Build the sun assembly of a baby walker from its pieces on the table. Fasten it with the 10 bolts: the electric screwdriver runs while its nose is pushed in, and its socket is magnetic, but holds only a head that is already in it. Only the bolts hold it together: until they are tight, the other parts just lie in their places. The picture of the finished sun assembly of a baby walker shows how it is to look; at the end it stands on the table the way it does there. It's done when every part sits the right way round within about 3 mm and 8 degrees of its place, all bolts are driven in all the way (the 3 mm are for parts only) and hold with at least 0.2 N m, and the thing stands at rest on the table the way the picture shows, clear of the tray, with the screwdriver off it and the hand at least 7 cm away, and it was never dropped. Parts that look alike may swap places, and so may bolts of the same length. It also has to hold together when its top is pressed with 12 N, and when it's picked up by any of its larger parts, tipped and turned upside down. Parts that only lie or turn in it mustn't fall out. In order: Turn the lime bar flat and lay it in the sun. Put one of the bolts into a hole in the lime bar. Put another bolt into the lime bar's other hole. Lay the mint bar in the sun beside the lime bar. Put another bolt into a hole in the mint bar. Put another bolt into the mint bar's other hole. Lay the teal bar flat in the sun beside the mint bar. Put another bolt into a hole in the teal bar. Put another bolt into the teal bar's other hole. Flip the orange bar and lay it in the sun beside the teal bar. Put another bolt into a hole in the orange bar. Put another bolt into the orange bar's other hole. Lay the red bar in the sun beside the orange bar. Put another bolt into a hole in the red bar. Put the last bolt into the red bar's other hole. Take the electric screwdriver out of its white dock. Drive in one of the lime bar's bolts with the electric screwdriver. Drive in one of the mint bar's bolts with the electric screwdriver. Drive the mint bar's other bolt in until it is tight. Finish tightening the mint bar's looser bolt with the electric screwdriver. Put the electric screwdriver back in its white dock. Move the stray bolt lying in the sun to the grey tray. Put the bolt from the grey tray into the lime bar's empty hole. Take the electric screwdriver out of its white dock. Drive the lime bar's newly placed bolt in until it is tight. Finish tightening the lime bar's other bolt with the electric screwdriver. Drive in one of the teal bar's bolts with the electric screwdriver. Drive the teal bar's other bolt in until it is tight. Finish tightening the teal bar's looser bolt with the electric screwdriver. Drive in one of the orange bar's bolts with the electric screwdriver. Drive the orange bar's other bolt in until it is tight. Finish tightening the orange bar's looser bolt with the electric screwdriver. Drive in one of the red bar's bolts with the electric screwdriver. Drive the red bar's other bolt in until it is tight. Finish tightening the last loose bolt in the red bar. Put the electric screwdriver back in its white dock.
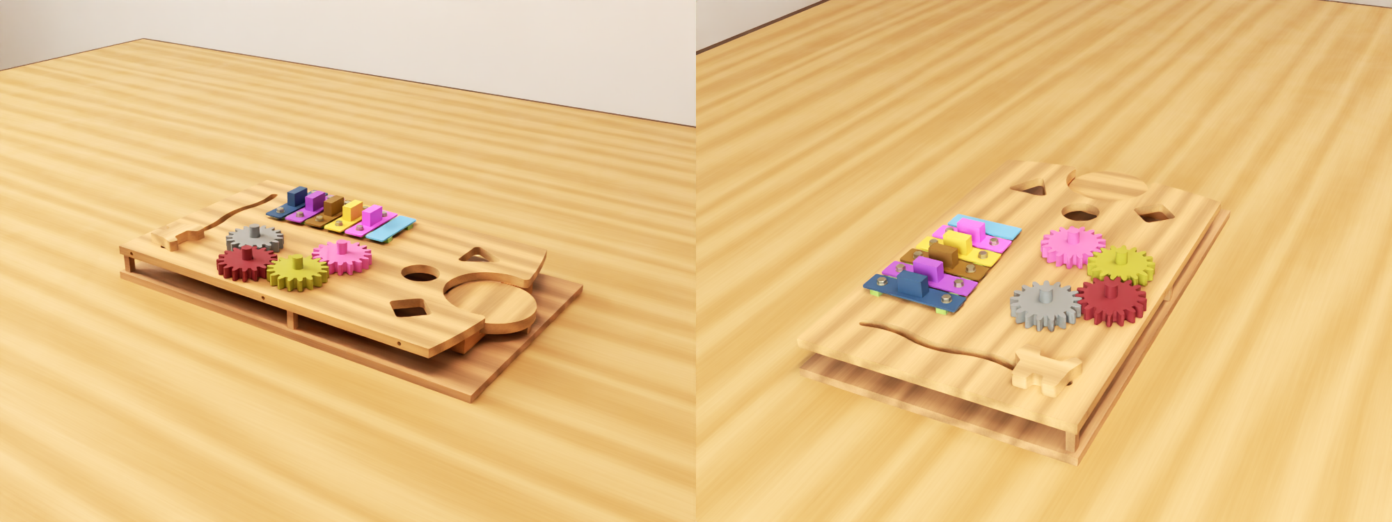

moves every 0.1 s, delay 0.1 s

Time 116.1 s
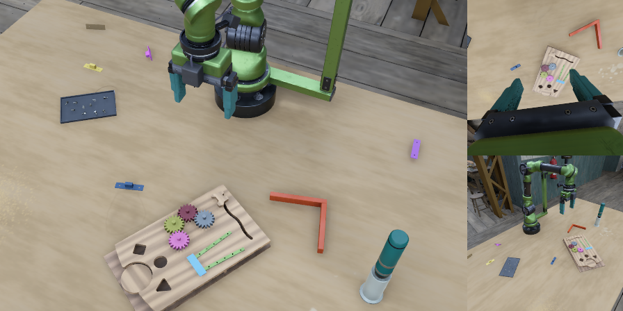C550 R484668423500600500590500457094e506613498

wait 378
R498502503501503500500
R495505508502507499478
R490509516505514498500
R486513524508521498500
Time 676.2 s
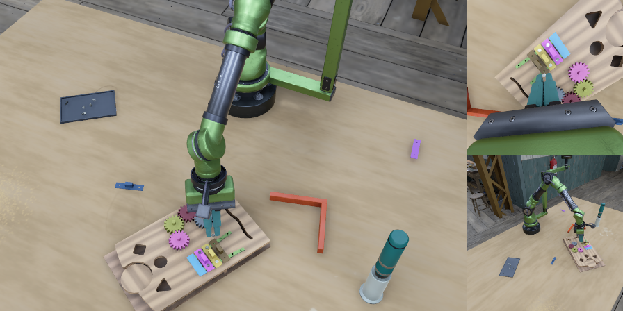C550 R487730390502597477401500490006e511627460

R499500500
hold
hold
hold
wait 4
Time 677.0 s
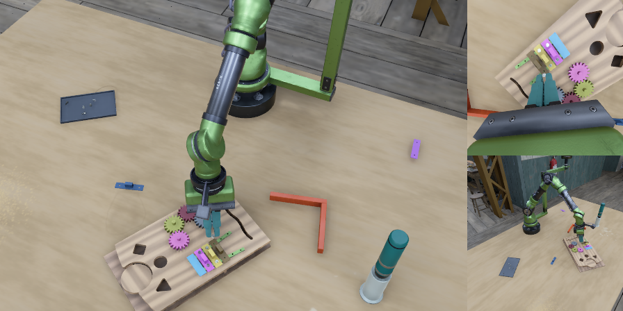C550 R487730390502597477400500490006e511628460

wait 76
R500503499
R501507497
R501509497
R501508498
R501506499
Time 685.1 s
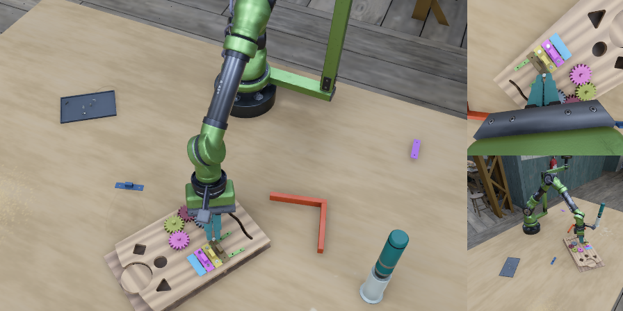C550 R487732389502597477400500490006e511629458

R500505499
R500504500
R500503500
R500503501
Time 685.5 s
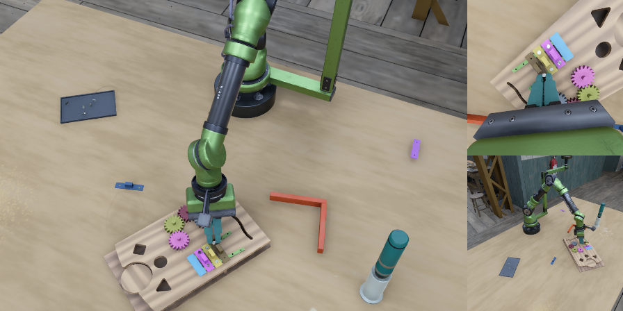C550 R487735389502597477400500490006e511630457

hold
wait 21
R500502501
R500500501
R500499501
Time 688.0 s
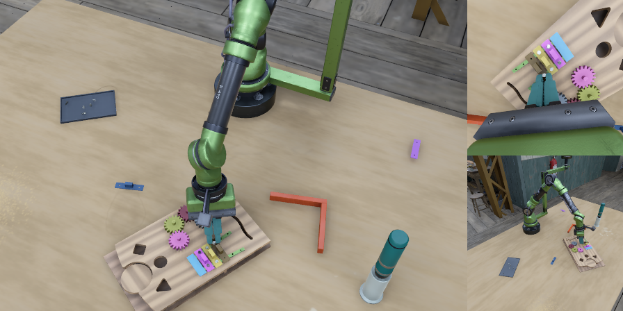C550 R487735389502597477400500490006e511630457

hold
hold
R500501500
R500502500
R500502501
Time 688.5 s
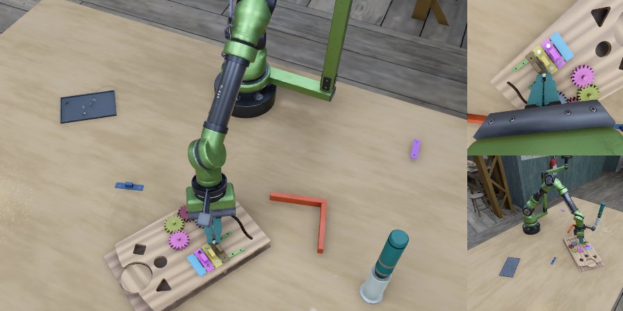C550 R487735389502597477400500490006e511630457

R500502501
hold
hold
hold
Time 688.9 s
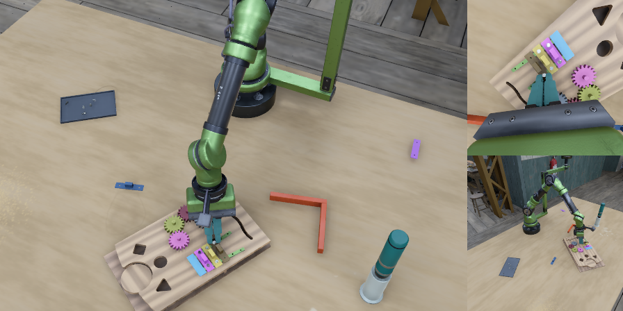C550 R487735389502597477400500490006e511630457

hold
hold
hold
hold
hold
hold
hold
hold
hold
hold
hold
hold
hold
hold
hold
hold
hold
hold
hold
R500500499
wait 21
R500499500500500500515
R500499500500500500504
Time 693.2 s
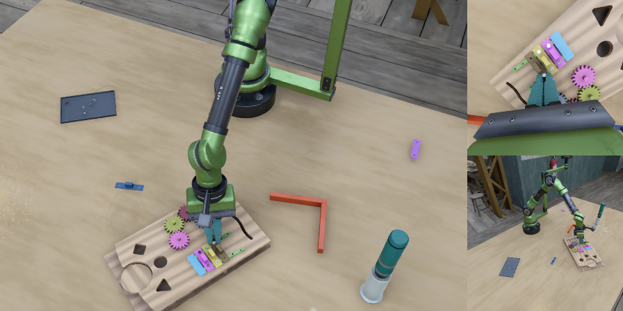C550 R487735389502597477400500490006e511630457

hold
hold
hold
hold
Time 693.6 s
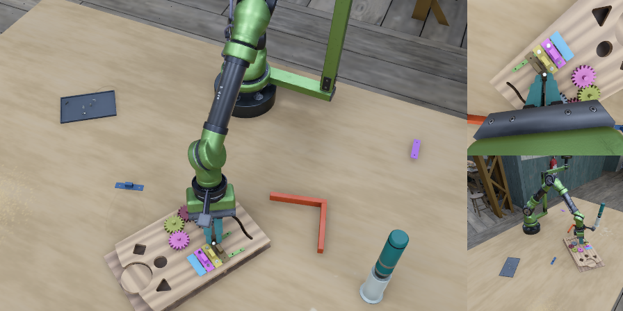C550 R487735389502597477400500490010e511630457

hold
hold
hold
hold
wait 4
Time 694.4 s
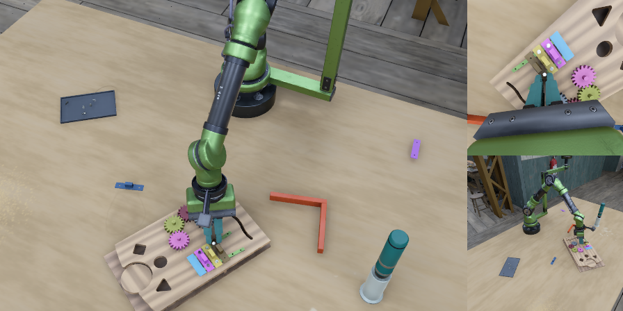C550 R487735389502597477400500490010e511630457

hold
hold
hold
hold
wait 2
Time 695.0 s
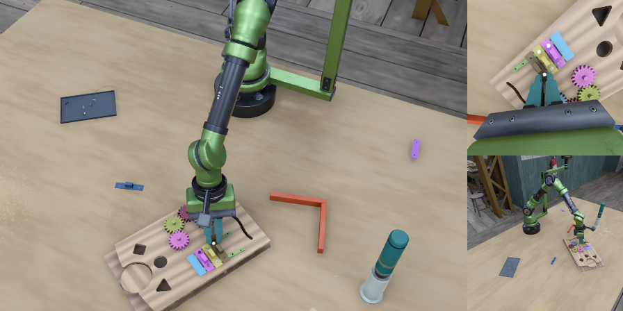C550 R487735389502597477400500490010e511630457

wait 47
R499497500
R499490500
R495486505501504498505
R487486513504511494500
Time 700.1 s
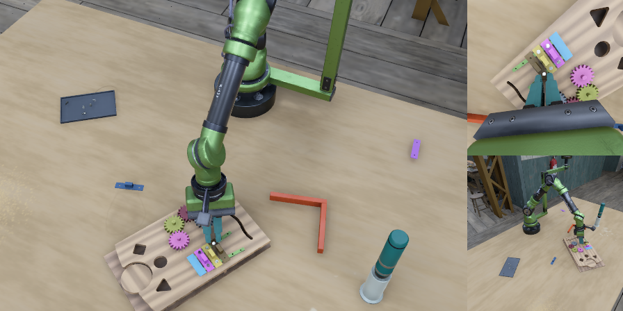C550 R487733389502597477400500490010e511629458

R478490521507519491500
R471495528508526488500
R469499532509530486500
R468499533509530485497
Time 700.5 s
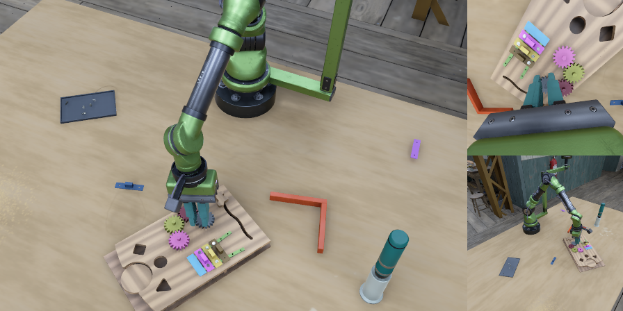C550 R478729398510598484402513518015e506627461

R469499533508530486500
R470500533508531486500
R471501533507531486500
R471501533506531487500
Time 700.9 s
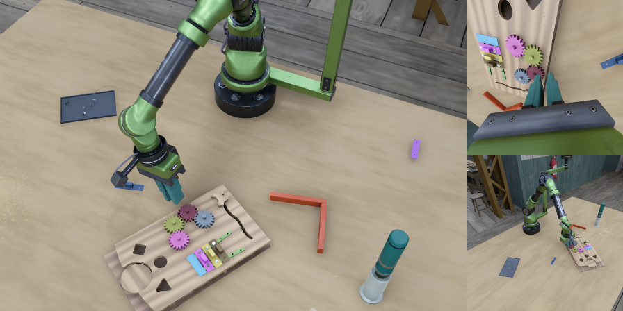C550 R465728413526596487427528562012e496627462

R470500532505531487500
R469500530505531487500
R468500530504532487500
R467500529503532488500
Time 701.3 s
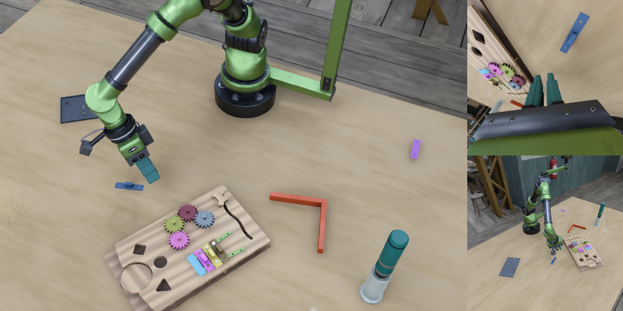C550 R451728427537590479471532590012e486629464

R467500529503532489500
R467500529502532489500
R465499529500533489500
R464499529500533490500
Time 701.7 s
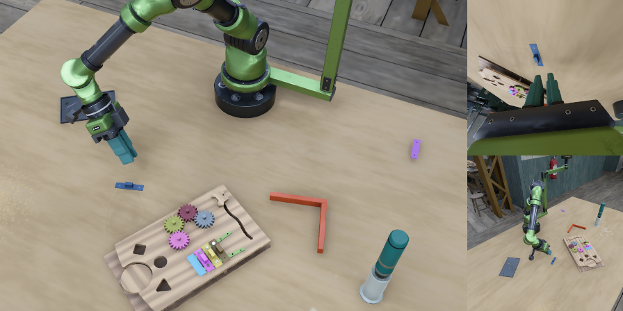C550 R437728440539584463524529592012e474631469

R463499530499533490500
R463499532498533490500
R463499533497533491500
R463499532497533491500
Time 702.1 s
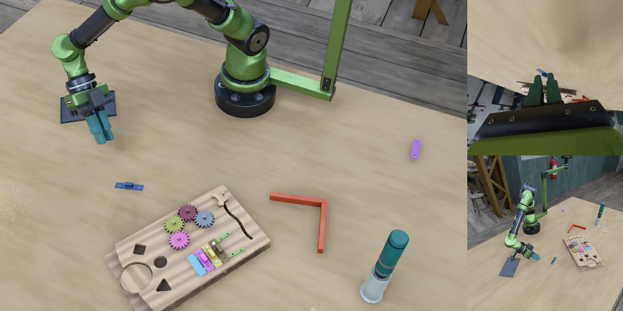C550 R420728454528578443571523566012e463634477

R462499532496533491500
R462499533494533492500
R460499533493532493500
R458499534493532494500
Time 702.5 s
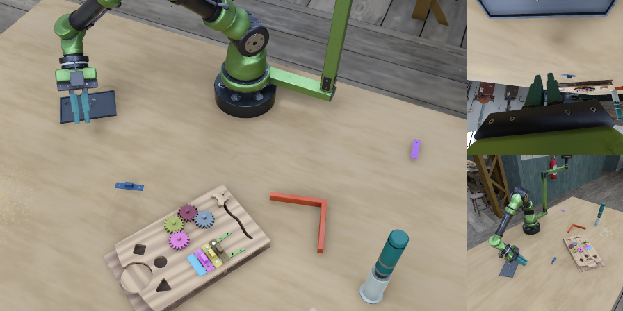C550 R405727467509571431595515527012e455636487

R460499533492530494500
R464500530492526495500
R472501525494521497500
R481500519496515498500
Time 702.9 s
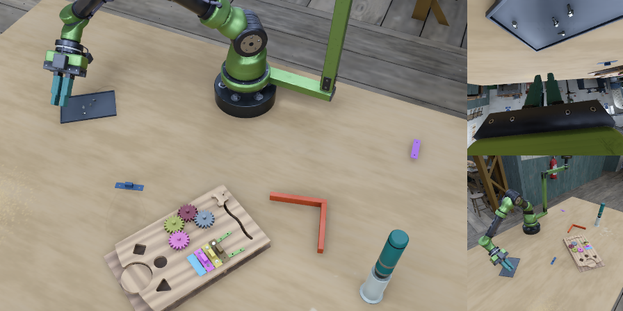C550 R386727484478562425597504475012e449640497

R489500512497509499500
R493500507498505499500
R496500504499503500500
hold
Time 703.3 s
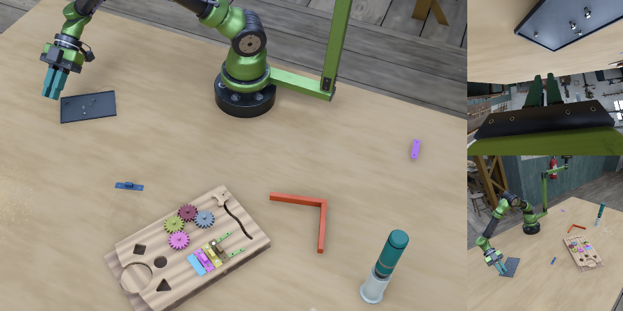C550 R380727490467559426592500460012e448641501

hold
hold
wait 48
R502503502e498503496
R504507506
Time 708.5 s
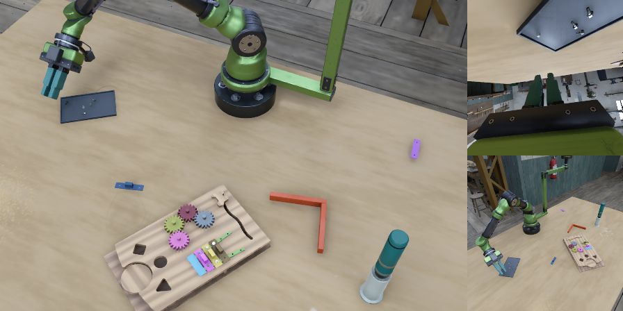C550 R379727491466559426591501459012e448641501

R506513512e493510499
R508518517e489515500
R509519517e489516499
R508518515e490516499
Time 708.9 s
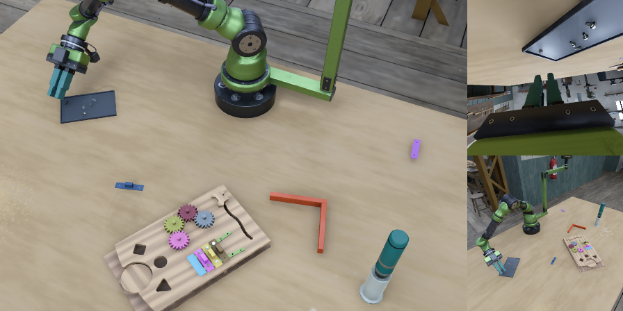C550 R382732495466559426591501459012e445645500

R506514509e492514497
R503510504
R501508501
R499506500
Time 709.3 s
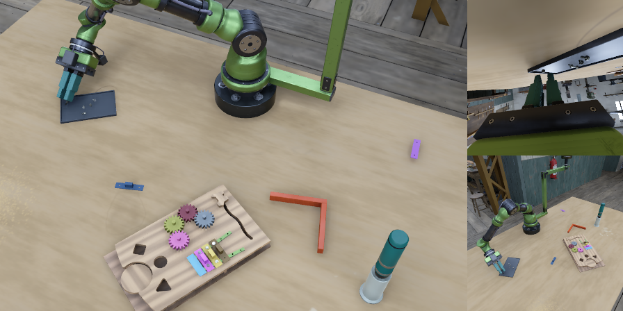C550 R385738500466559426591501459012e441651499

hold
R500501500
hold
hold
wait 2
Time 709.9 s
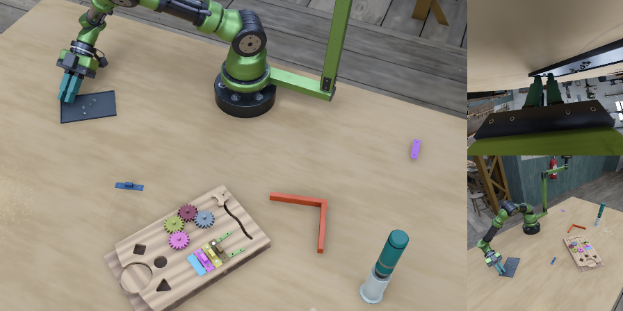C550 R385740500466559426591501459012e440652500

hold
hold
hold
hold
hold
hold
hold
hold
hold
hold
hold
hold
hold
hold
hold
hold
hold
hold
hold
hold
hold
hold
hold
hold
hold
hold
hold
hold
hold
hold
R500500500500500500488
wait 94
R500495500
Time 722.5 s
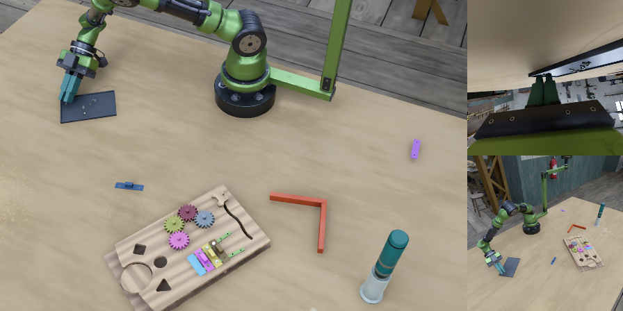C550 R385740500466559426591501459006e440652500

R500487500e504494496
R506480493500496500500
R513476483499492500500
R522476472498487500500
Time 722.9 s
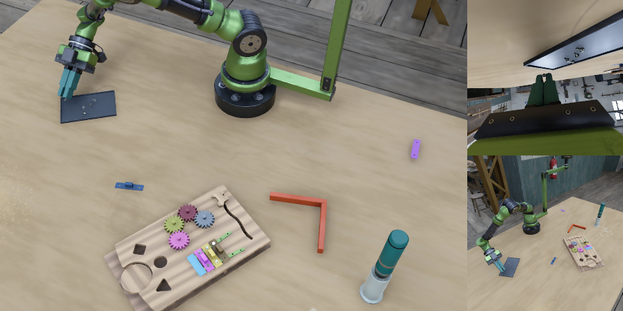C550 R386735499468559426592501461006e442649498

R530478463497483501500
R534481460495480503500
R536483460494479504500
R537485460493480507500e513489488
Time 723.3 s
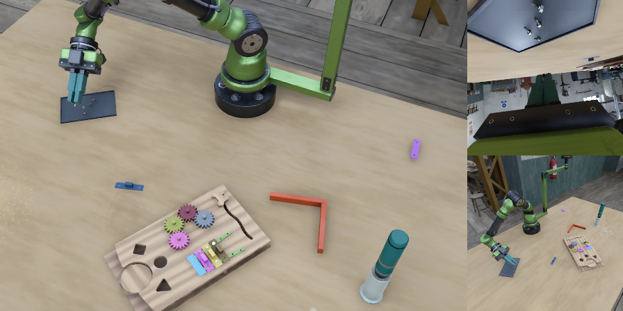C550 R400724481488554416599503488006e449641493

R537485458491481509500
R536486457490482512500
R535487457488483514500
R534489457487485514500
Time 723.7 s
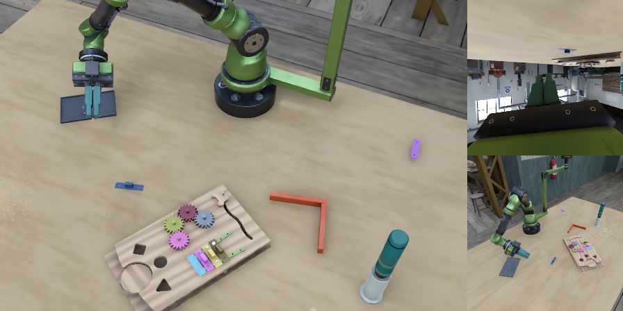C550 R416718462505542409597519515006e456636488

R534490458487486514500
R534491459489488514500e512496484
R534493459490490512500
R535497459493491509500
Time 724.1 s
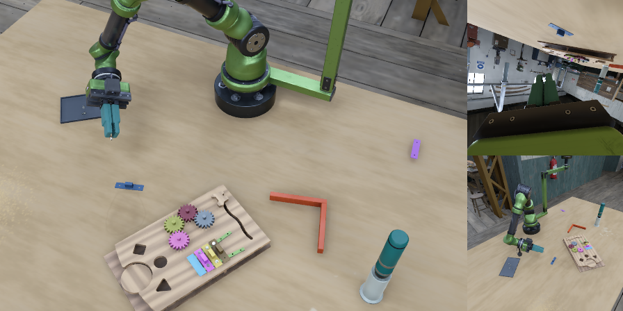C550 R431714443517527405586544528006e460633483

R535500460497490505500
R536502462502489501500
R537505464506487498500e521497479
R538506465511485496500
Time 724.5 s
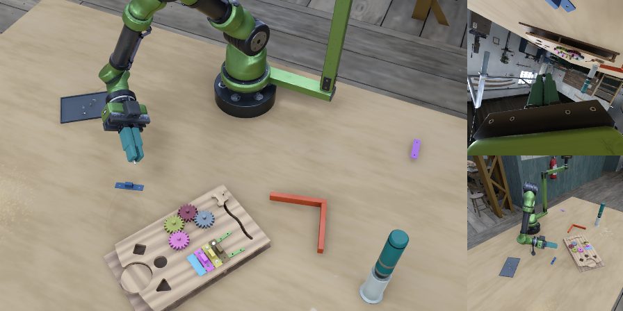C550 R447714425531527409578549540006e467632475

R538506464516484495500
R538506464522484497500
R538506466526485499500
R536507467529486503500
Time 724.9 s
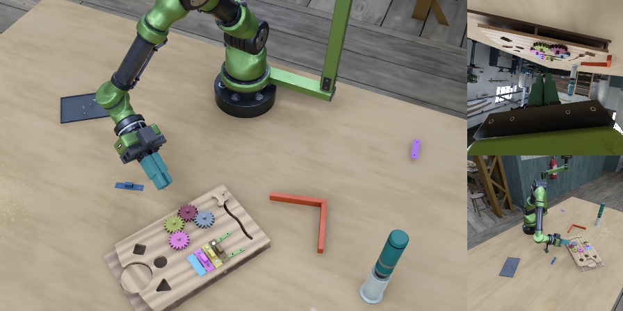C550 R464717409553547430566528569006e479630466

R533509468530488508500e537504479
R530511470530491514500
R528513471528493518500
R525513473525494522500
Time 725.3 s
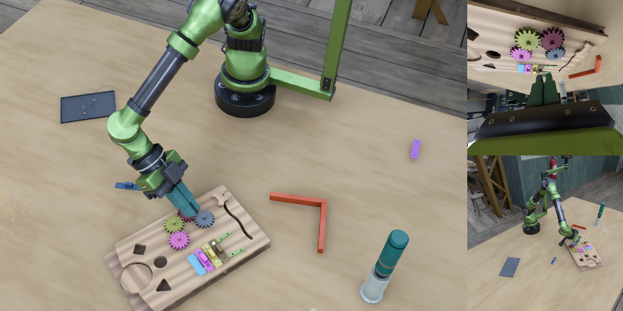C550 R478721394553579469551500586006e494632457

R524513476523495526500
R522512477519497529500
R520508478515498530500
R519504479511498529500
